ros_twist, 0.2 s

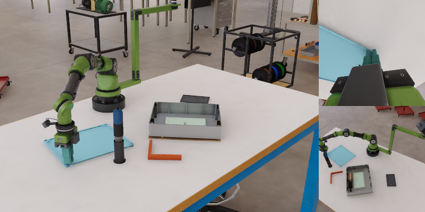R 359 -474 31, 0 0 -100, 50 -86 0, 6. Camera 1523 -1155 803, -65 65 -39, 71 71 0

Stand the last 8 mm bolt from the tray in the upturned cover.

twist: {linear: {x: -0.005, y: -0.001, z: -0.013}, angular: {x: 0.00, y: 0.00, z: 0.00}}
gripper: {position: 0.005}
